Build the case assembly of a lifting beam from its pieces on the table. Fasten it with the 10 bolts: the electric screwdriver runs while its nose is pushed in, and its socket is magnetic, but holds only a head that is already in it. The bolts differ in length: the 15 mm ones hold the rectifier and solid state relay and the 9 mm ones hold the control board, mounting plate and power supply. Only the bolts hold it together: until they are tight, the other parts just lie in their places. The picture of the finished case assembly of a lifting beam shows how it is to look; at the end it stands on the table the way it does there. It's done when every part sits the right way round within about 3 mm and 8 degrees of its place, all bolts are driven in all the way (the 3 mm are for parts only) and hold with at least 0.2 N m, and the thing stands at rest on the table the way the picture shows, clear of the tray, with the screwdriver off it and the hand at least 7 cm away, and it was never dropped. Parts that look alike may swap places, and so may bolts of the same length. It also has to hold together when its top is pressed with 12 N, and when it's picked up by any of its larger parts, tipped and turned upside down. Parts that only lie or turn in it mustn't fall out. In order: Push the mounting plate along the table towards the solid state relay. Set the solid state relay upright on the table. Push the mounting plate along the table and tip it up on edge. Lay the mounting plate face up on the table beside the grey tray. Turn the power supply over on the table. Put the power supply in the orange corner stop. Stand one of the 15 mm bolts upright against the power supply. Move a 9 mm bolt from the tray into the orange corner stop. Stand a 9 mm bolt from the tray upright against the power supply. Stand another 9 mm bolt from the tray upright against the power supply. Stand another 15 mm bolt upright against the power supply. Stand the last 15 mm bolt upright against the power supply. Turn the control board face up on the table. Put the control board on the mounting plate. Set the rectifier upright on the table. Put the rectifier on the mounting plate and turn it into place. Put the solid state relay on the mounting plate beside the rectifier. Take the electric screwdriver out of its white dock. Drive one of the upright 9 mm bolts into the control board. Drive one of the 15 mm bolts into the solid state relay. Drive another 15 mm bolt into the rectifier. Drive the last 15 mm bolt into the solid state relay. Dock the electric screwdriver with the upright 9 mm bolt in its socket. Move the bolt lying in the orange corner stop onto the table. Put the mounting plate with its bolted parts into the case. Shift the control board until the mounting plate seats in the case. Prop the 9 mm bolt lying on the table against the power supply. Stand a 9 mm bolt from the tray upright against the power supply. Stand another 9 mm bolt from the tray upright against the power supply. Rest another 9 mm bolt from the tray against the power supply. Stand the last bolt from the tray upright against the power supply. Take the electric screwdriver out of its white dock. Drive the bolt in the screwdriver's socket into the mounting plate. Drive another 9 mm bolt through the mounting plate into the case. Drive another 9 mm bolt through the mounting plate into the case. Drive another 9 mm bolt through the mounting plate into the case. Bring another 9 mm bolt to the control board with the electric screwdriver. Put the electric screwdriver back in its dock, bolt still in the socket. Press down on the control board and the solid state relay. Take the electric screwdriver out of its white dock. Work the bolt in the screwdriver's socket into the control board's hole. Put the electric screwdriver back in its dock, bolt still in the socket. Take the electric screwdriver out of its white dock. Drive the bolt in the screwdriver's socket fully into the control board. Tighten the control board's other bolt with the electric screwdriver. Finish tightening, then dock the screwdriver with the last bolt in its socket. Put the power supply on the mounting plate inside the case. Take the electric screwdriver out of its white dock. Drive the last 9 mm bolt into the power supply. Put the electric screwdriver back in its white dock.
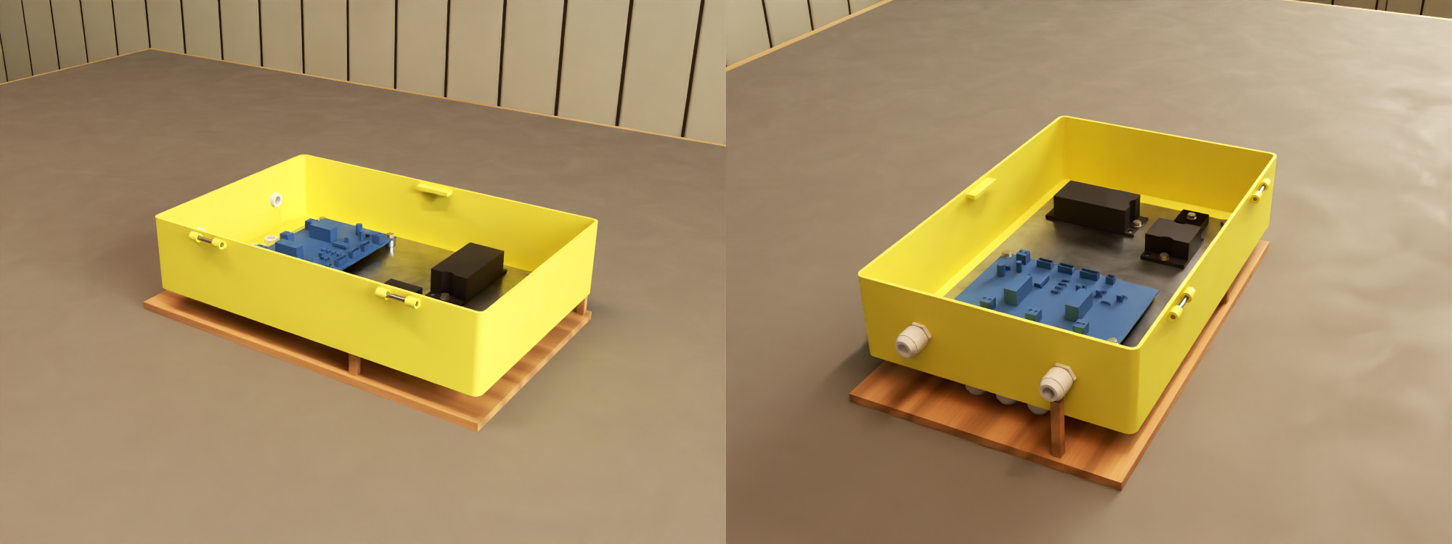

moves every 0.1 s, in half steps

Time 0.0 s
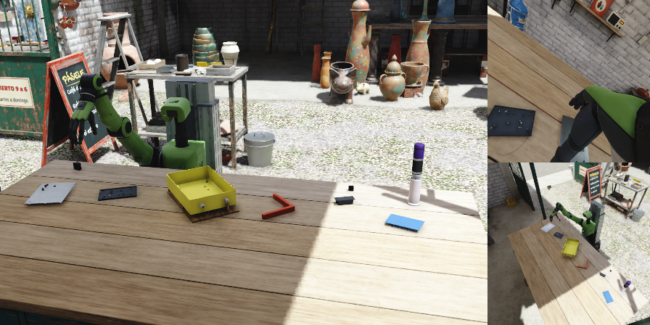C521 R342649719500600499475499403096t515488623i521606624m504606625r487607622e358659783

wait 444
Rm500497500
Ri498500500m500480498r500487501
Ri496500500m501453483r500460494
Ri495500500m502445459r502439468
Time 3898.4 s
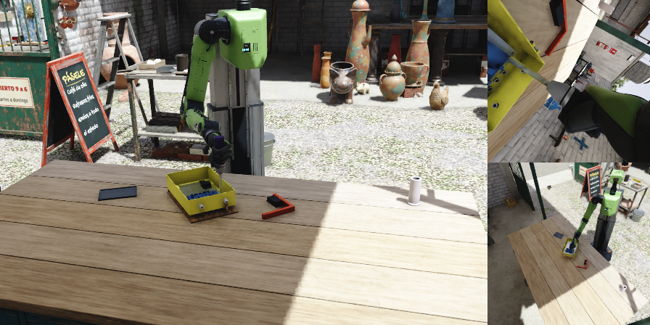C521 R468654654463513408592513464000t536564602i520535573m505535572r491530567e441641775

Rm501509480
hold
Rt498510494
hold
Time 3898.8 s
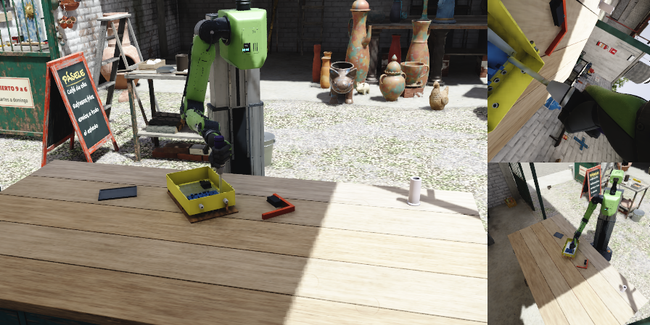C521 R468654654463513408592513464000t536564602i520535573m506535572r491530567e441641775

hold
hold
Rr499513485
hold
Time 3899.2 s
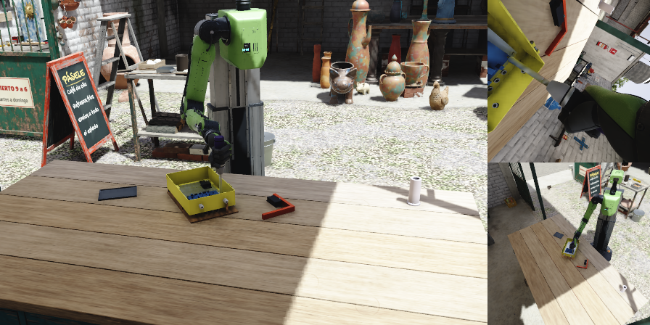C521 R468654654463513408592513464000t536564603i520535573m506535572r491530567e441641775

hold
hold
hold
hold
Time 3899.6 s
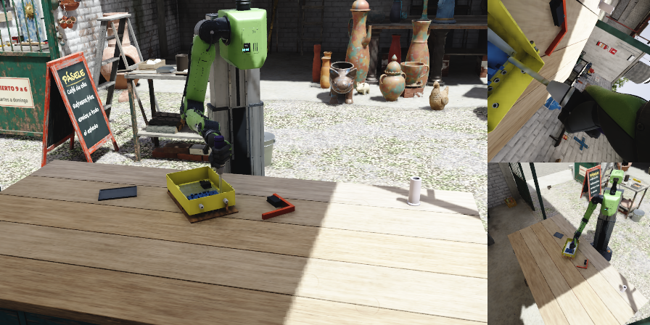C521 R468654654463513408592513464000t536564603i520535573m506535572r491530567e441641775

hold
hold
hold
hold
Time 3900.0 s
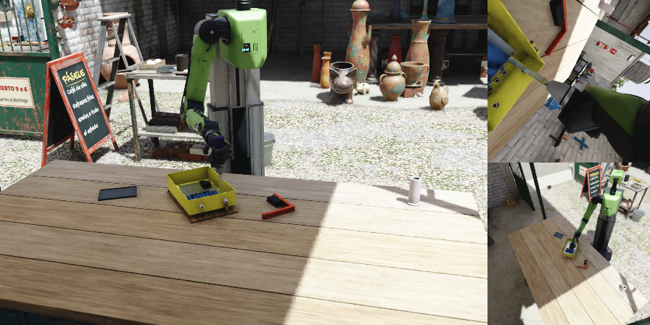C521 R468654654463513408592513464000t536564603i520535573m506535572r491530567e441641775

hold
hold
Rm500509479
hold
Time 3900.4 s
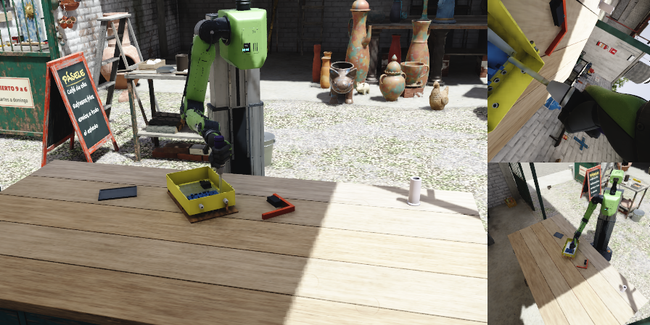C521 R468654654463513408592513464000t536564603i520535573m506535572r491530567e441641775

hold
hold
hold
Rr499514486
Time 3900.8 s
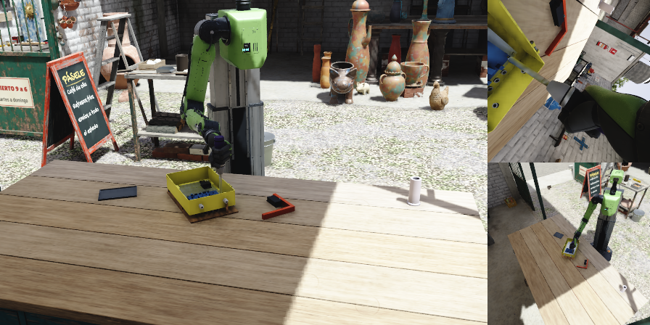C521 R468654654463513408592513464000t536564603i520535573m505535572r491530567e441641775

hold
hold
hold
R502500504
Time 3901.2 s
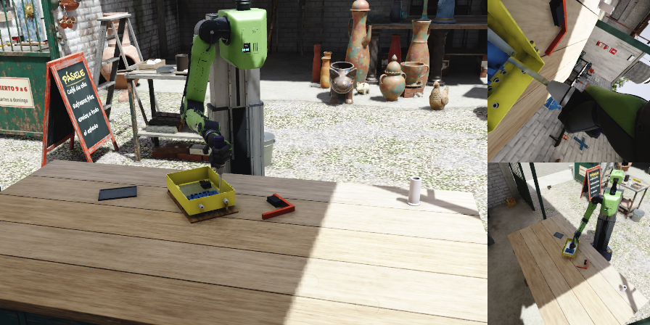C521 R468654654463513408592513464000t536564603i520535573m505535572r491530567e441641775

hold
R502502504m500509480
R502502504
R502502504
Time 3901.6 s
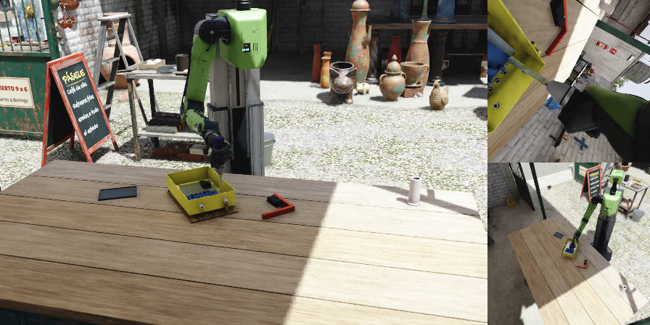C521 R468655654463513408592513464000t536564603i520535573m505535572r491530567e441641776

R502502504
R502502504r498513486
hold
hold
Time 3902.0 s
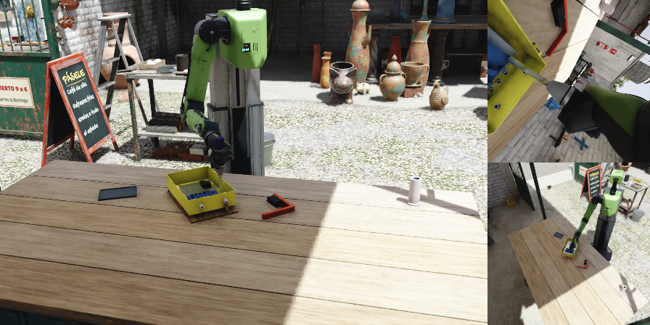C521 R468655654463513408592513464000t536564603i520535573m505535572r491530567e441641776

hold
hold
hold
hold
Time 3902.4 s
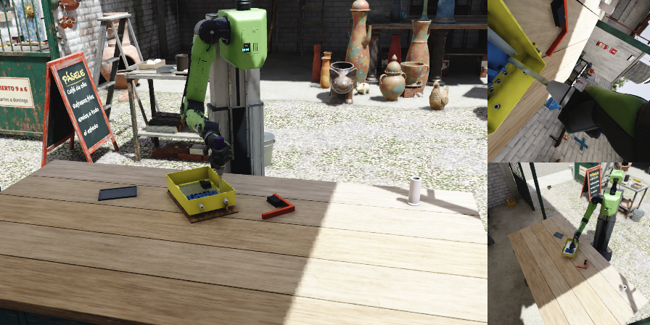C521 R468655654463513408592513464000t536564603i520535573m505535572r491530567e441641776

hold
hold
Rm501509480
hold
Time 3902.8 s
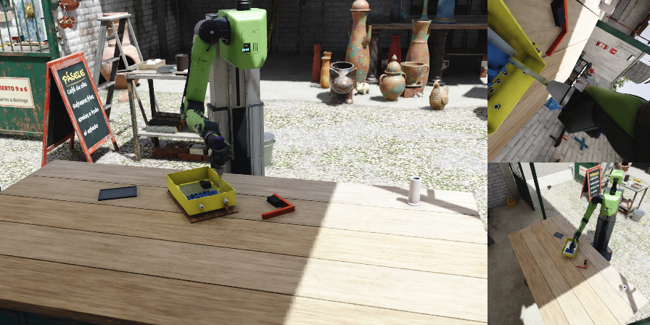C521 R468655654463513408592513464000t536564603i520535573m505535572r491530567e441641776

hold
hold
Rr499514486
hold
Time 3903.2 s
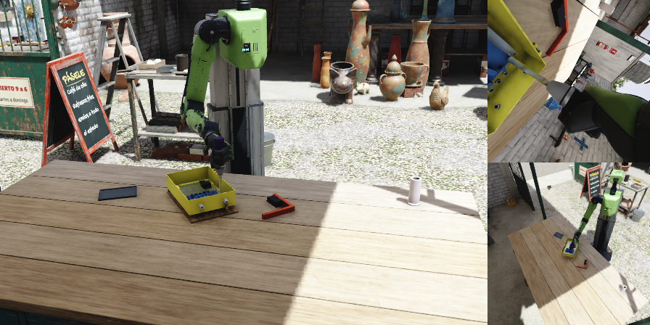C521 R468655654463513408592513464000t536564603i520535573m506535572r491530567e441641776

hold
hold
hold
hold
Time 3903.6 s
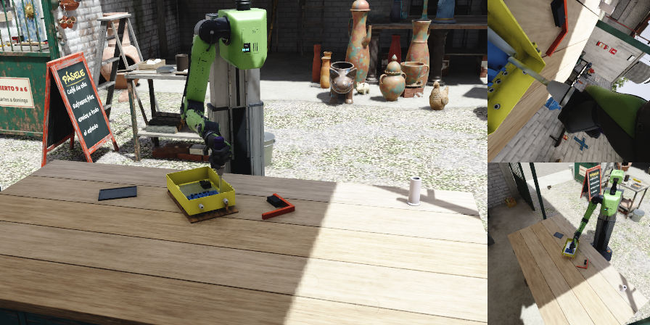C521 R468655654463513408592513464000t536564603i520535573m506535572r491530567e441641776

hold
hold
hold
hold
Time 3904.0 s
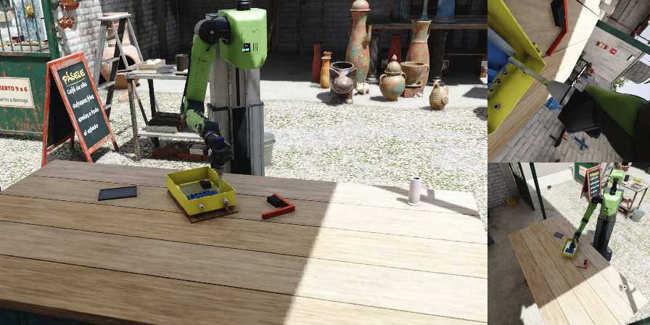C521 R468655654463513408592513464000t536564603i520535573m506535572r491530567e441641776

hold
Rm500509480
hold
hold
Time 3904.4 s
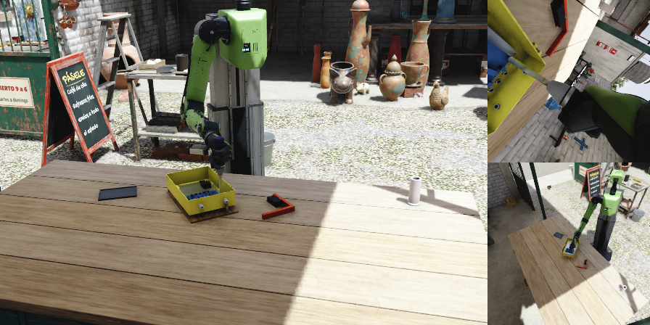C521 R468655654463513408592513464000t536564603i520535573m505535572r491530567e441641776

hold
hold
Rt497510494
hold
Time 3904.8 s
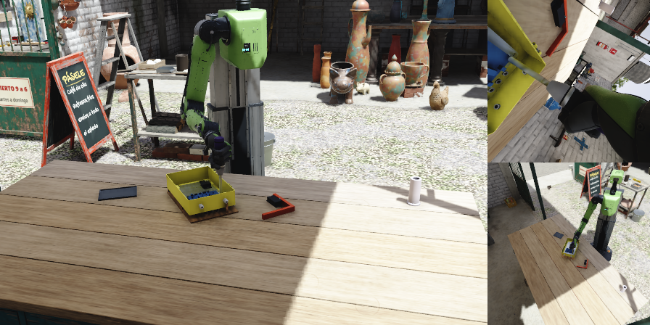C521 R468655654463513408592513464000t536564603i520535573m505535572r491530567e441641776

hold
hold
hold
hold
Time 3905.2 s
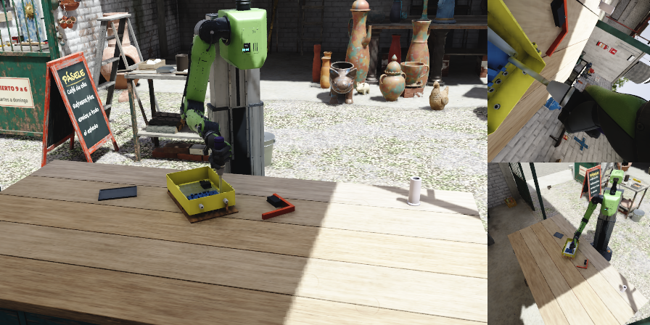C521 R468655654463513408592513464000t536564603i520535573m505535572r491530567e441641776

hold
hold
hold
Rt498510493
